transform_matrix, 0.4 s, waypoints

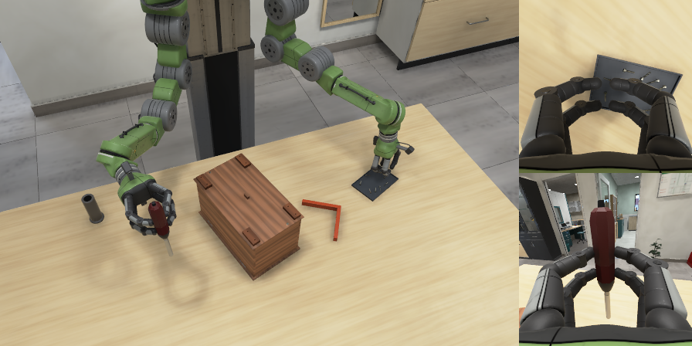R 728 -377 1145, 97 26 1, 26 -96 -5, 23, tips 19 -21 144, 18 18 144, -18 19 144, -18 -20 144. L 525 422 792, 14 10 -98, 55 -84 0, 10, tips 18 13 131, 18 -13 131, -18 -13 131, -18 13 131. Base. Camera 1341 -361 1988, -61 23 -76, 34 94 0
right matrix: 0.009 0.258 0.966 0.728 -0.054 -0.964 0.259 -0.377 0.999 -0.054 0.006 1.145; gripper: 0.023; thumb: 0.019 -0.021 0.144; index: 0.018 0.018 0.144; middle: -0.018 0.019 0.144; ring: -0.018 -0.020 0.144
left matrix: 0.823 0.550 0.144 0.525 0.541 -0.835 0.097 0.422 0.174 -0.002 -0.985 0.792; gripper: 0.010; thumb: 0.018 0.013 0.131; index: 0.018 -0.013 0.131; middle: -0.018 -0.013 0.131; ring: -0.018 0.013 0.131
base: 0.000 0.000 0.000

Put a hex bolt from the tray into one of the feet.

right matrix: 0.007 0.259 0.966 0.728 -0.054 -0.965 0.259 -0.377 0.999 -0.054 0.007 1.146; gripper: 0.008; thumb: 0.018 -0.001 0.136; index: 0.018 -0.011 0.129; middle: -0.017 -0.011 0.129; ring: -0.018 0.010 0.129
left matrix: 0.808 0.572 0.144 0.524 0.563 -0.820 0.098 0.422 0.174 0.002 -0.985 0.760; index: 0.018 -0.012 0.131
